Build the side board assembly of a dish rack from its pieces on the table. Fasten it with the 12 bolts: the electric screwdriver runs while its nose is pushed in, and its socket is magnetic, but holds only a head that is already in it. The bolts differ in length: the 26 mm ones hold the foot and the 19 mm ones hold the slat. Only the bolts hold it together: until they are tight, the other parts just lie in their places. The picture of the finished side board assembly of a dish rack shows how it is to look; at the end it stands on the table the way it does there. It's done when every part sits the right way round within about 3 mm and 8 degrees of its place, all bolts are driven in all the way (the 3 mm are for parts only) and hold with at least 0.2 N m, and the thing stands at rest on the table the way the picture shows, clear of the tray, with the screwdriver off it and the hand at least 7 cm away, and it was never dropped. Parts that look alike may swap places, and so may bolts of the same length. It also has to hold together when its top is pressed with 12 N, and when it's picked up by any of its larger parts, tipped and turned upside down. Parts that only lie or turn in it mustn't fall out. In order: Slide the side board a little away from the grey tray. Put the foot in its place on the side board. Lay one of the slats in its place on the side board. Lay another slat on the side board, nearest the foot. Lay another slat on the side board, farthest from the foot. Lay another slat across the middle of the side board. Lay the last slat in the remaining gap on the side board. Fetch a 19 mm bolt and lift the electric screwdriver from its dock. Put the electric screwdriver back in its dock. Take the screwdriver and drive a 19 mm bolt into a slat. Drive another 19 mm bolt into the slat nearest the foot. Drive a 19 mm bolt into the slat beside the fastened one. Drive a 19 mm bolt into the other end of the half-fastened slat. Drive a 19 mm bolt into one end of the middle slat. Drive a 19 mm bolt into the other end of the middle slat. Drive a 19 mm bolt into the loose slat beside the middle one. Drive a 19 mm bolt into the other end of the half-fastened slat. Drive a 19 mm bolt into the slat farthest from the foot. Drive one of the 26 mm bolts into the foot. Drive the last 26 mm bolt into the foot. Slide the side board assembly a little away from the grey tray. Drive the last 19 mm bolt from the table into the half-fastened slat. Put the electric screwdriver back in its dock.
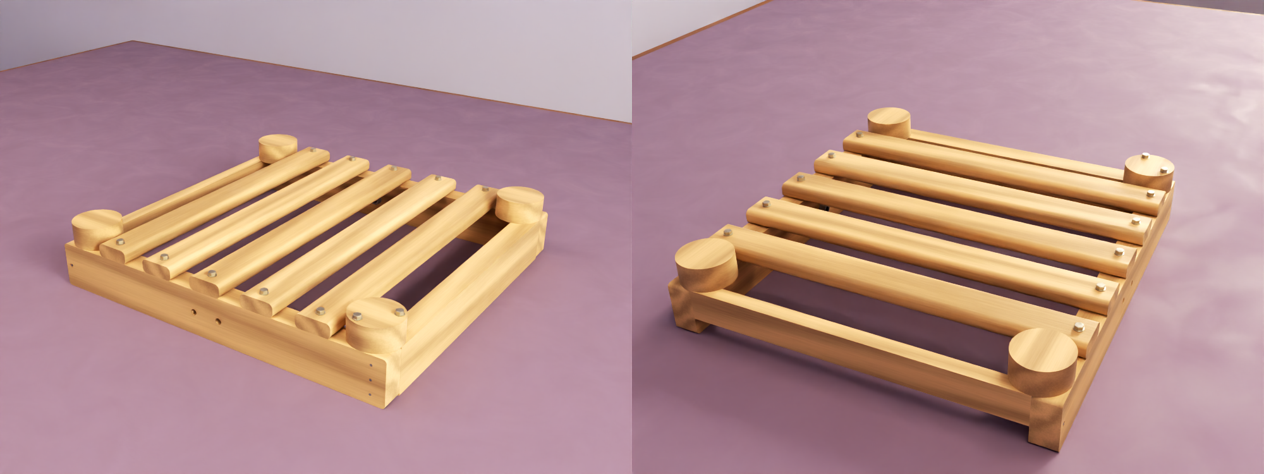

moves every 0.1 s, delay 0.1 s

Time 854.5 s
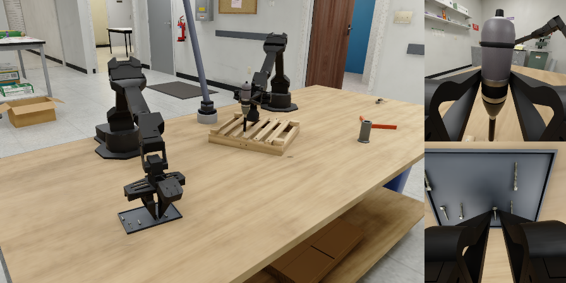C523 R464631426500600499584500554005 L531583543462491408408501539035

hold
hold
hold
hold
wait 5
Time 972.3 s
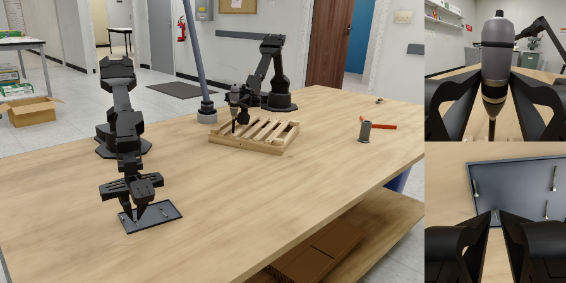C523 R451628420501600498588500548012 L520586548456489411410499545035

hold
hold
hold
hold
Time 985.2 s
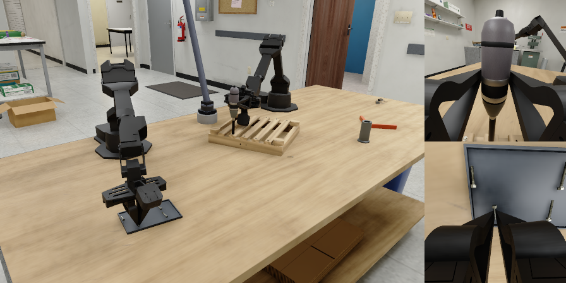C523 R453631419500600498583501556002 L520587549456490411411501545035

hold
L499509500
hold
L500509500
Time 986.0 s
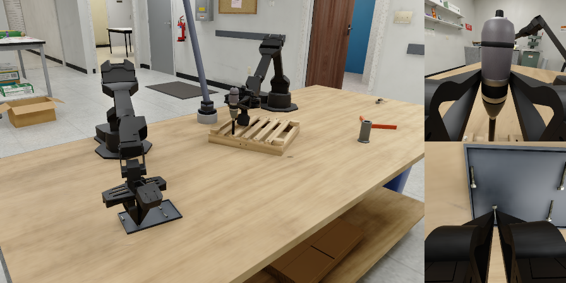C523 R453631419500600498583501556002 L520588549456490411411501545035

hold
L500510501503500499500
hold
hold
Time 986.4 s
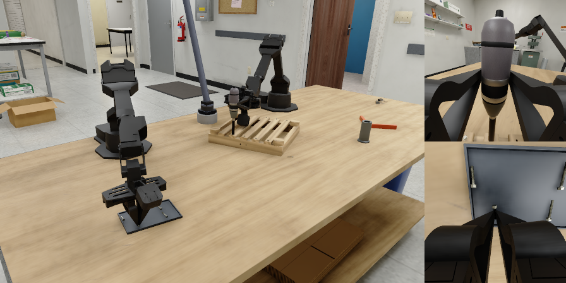C523 R453631419500600498583501556002 L520588549456490411411501545035

hold
hold
hold
hold
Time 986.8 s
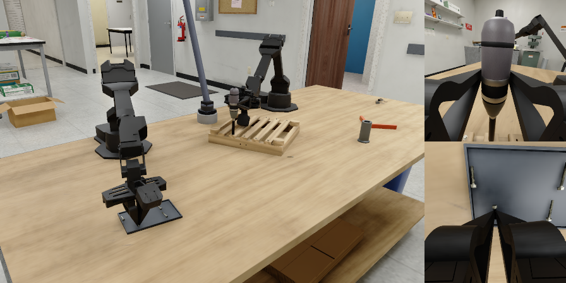C523 R453631419500600498583501556002 L520588549456490411410500545035

hold
hold
hold
hold
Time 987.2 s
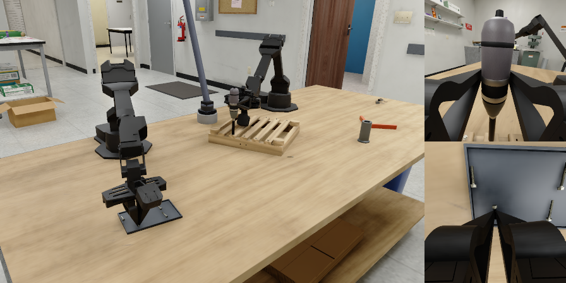C523 R453631419500600498583501556002 L520588549456490411410500545035

hold
hold
hold
hold
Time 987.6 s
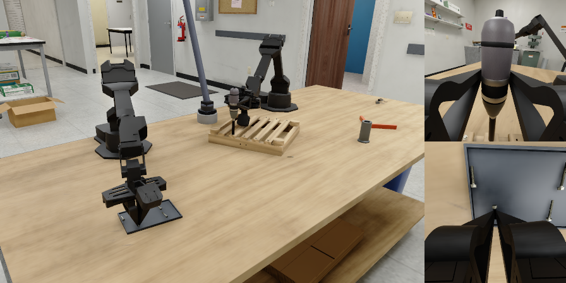C523 R453631419500600498583501556002 L520588549456490411410500545035

hold
hold
hold
hold
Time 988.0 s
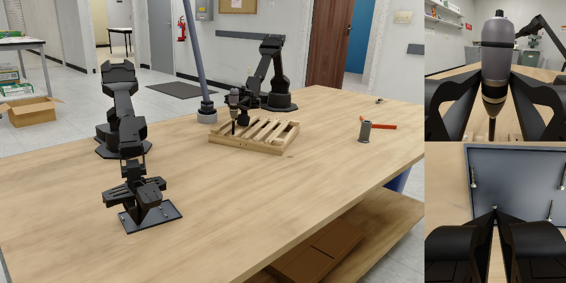C523 R453631419500600498583501556002 L520588549456490411410500545035

hold
hold
hold
hold
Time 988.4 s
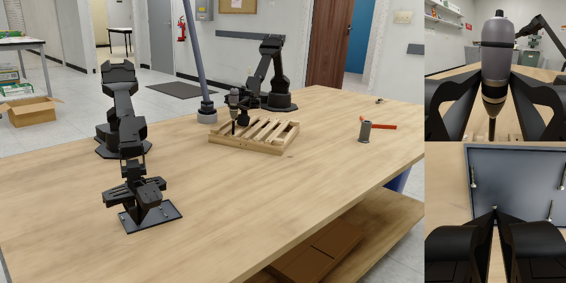C523 R453631419500600498583501556002 L520588549456490411410500545035

hold
hold
hold
hold
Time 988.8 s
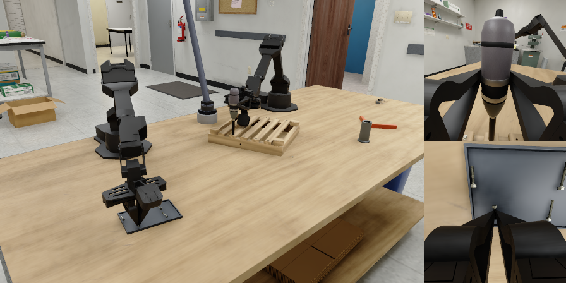C523 R453631419500600498583501556002 L520588549456490411410500545035

hold
hold
hold
hold
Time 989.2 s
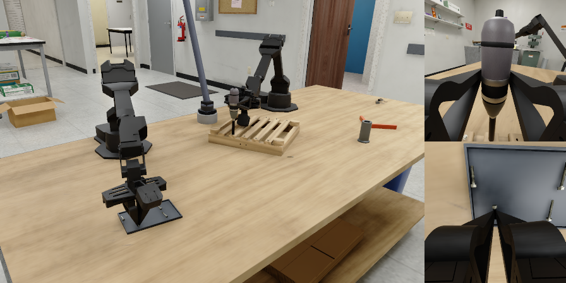C523 R453631419500600498583501556002 L520588549456490411410500545035

hold
hold
hold
hold
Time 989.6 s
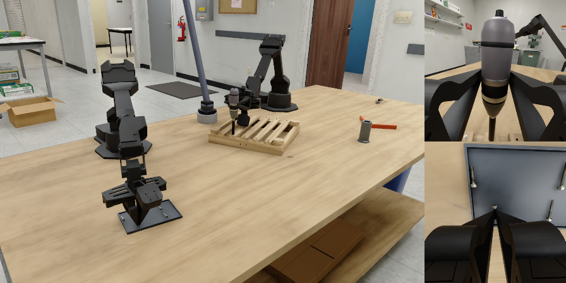C523 R453631419500600498583501556002 L520588549456490411410500545035

hold
hold
hold
hold
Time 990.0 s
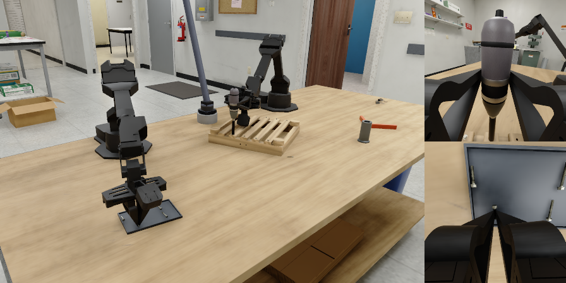C523 R453631419500600498583501556002 L520588549456490411410500545035

hold
hold
hold
hold
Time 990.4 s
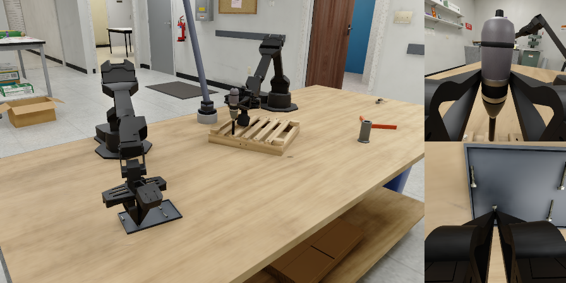C523 R453631419500600498583501556002 L520588549456490411410500545035

hold
hold
hold
hold
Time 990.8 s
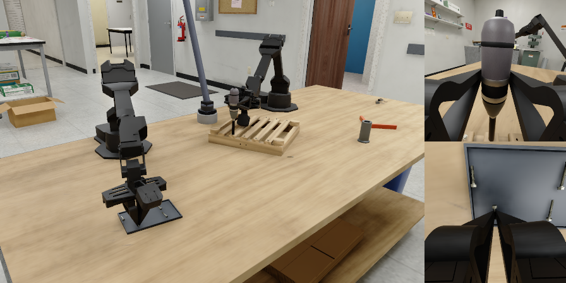C523 R453631419500600498583501556002 L520588549456490411410500545035

hold
hold
hold
hold
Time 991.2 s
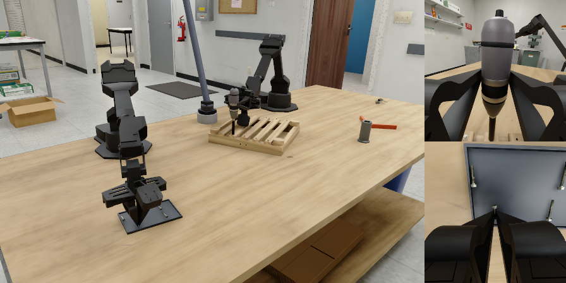C523 R453631419500600498583501556002 L520588549456490411410501545035

hold
hold
hold
hold
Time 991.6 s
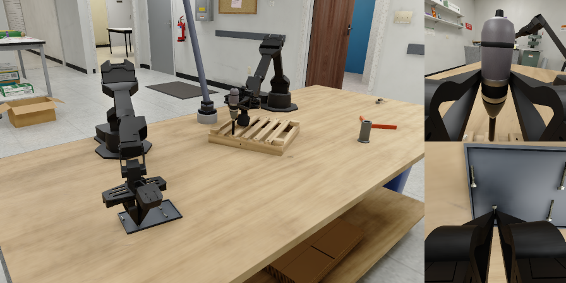C523 R453631419500600498583501556002 L520588549456490411410501545035

hold
hold
R501494497498500500500
R502479495496500499500
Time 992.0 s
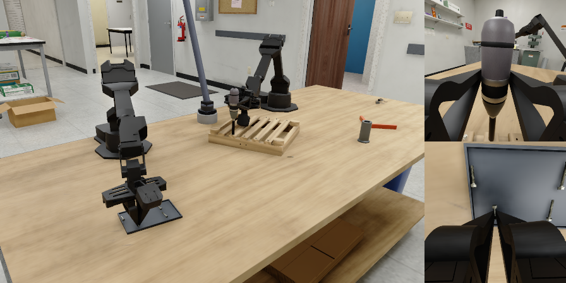C523 R453631419500600498583501556002 L520588549456490411410501545035

R503462494494499498500
R507450495493500496500
R513440498492501494500
R527440506493503490500
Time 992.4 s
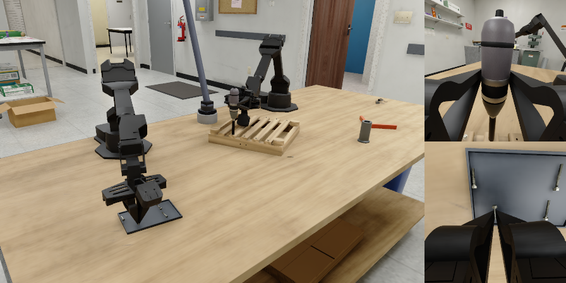C523 R454625420502600497583500556002 L520588549456490411410500545035

R541447517494505486500
R554457529497507483500
R562463536499508480500
R567465540501509479500
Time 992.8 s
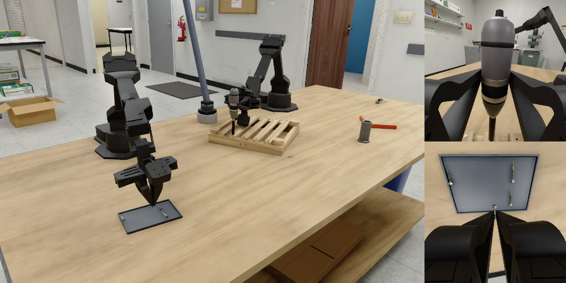C523 R467619427515599498586488550002 L520588549456490411410501545035

R567464541502509478500
R567462543503510478500
R565460544504510479500
R561459544506510480500
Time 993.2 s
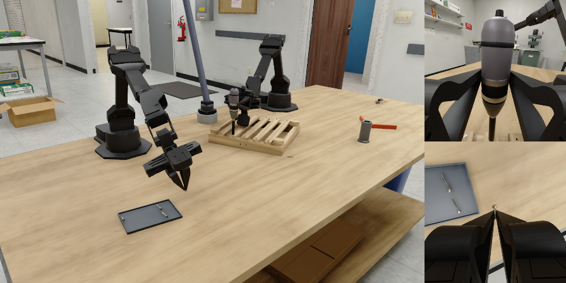C523 R487615440535594502586467538002 L520588549456490411410501545035

R556460542506509482500
R545464534505508485500
R533468525503506488500
R520472514
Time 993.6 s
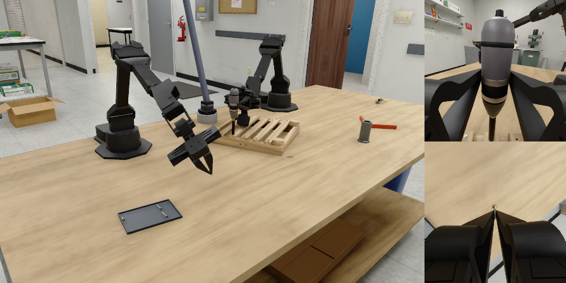C523 R501610452548587507584452526002 L520588549456490411410501545035

R511475507
hold
hold
hold
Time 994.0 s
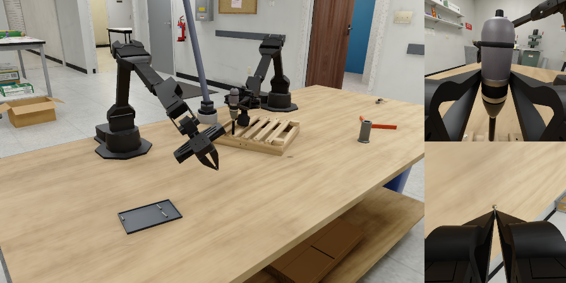C523 R503609453550586508583450524002 L520588549456490411410501545035

hold
hold
hold
hold
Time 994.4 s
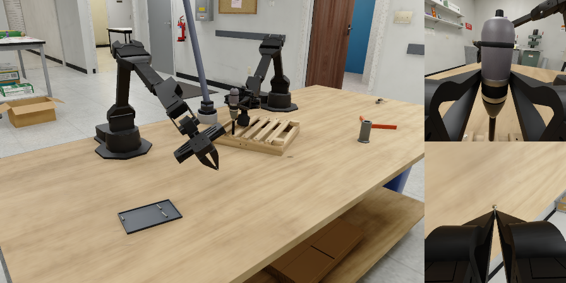C523 R503609453550586508583450524002 L520588549456490411410501545035

hold
hold
hold
hold
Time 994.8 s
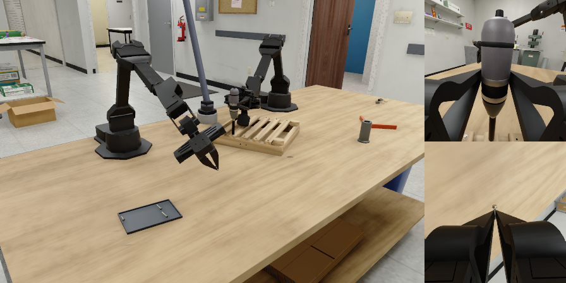C523 R503609453550586508583450524002 L520588549456490411410501545035

hold
hold
hold
hold
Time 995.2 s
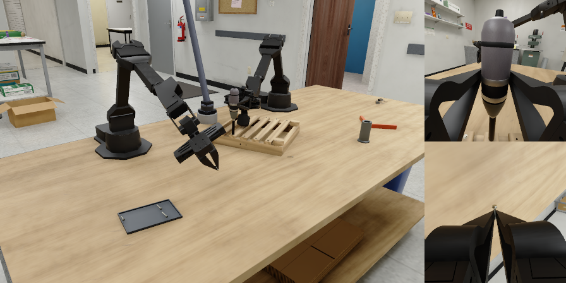C523 R503609453550586508583450524002 L520588549456490411410500545035

hold
hold
hold
hold
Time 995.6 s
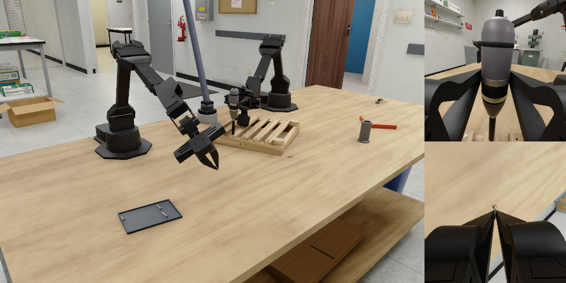C523 R503609453550586508583450524002 L520588549456490411410500545035

hold
hold
hold
hold
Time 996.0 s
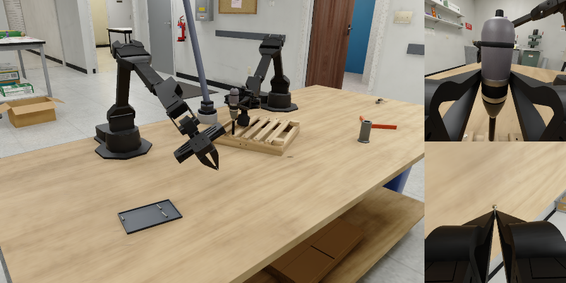C523 R503609453550586508583450524002 L520588549456490411410500545035

hold
hold
hold
hold
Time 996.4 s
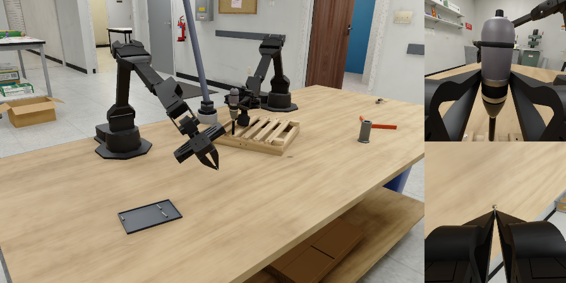C523 R503609453550586508583450524002 L520588549456490411410500545035

hold
hold
R505479501498501496500 L500503500501500500500
R511481506500502496500 L500492499498500501500
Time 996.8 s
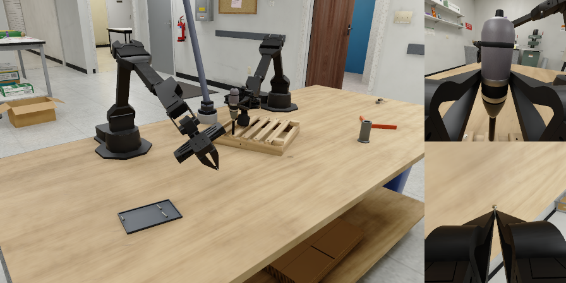C523 R503609454550586508583449524002 L520588549456490411410500545035

R520485515504504495500 L501485498497499502500
R532490526510507494500 L503484496498499504500
R543493536515509493500 L507485494500498507500
R552493544519511493500 L511486491503497511500
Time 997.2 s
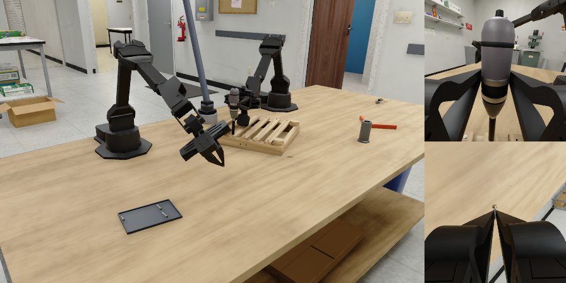C523 R511607459555583512582444513002 L520588548456490411410499544035

R556493550522511493500 L516487488506497516500
R558490554524511493500 L519489486508498519500
R558486555525511493500 L521490486508499520500
R557484557526510494500 L521491486509499521500
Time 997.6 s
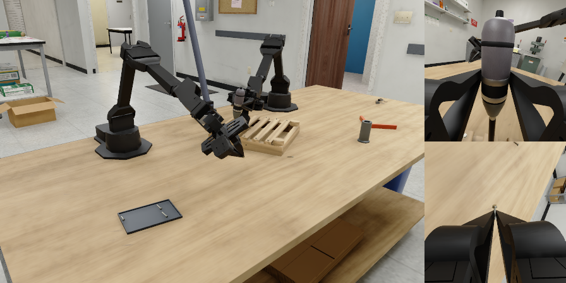C523 R527607475562574526578439487002 L526588545460491409411480541035

R557482558526509495500 L520482487507500520500
R556480559527508496500 L517462491502500518500
R555478560528507497500 L514444495498500514500
R555476559529506498500 L510432499493499509500
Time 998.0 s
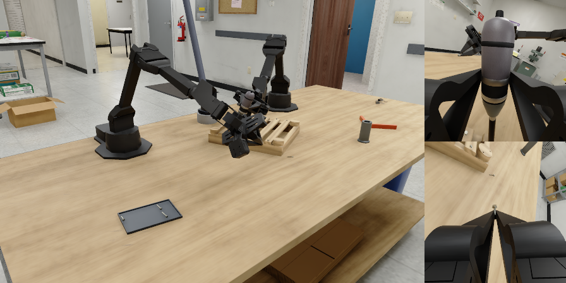C523 R544604494567563540574445461002 L531590542462494408416461538035

R553474560530504499500 L511419501490498505500
R551473560530503499500 L516409502488497502500
R550471561531501499500 L524406501488495500500
R549469561531500499500 L533402500488494498500
